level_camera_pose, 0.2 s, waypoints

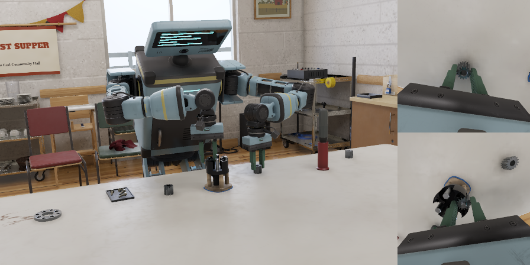R 17 380 1410, 2 100 0, -100 2 4, 32. L 207 459 1560, 0 100 -1, -84 0 -54, 31. Base. Camera 1247, -1 20 98, 100 5 0
R504595603502600500400502504032 L552615640500600499416500446031 B500500500

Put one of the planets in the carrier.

R504595603502600500400502504046 L552615640500600499416500446001
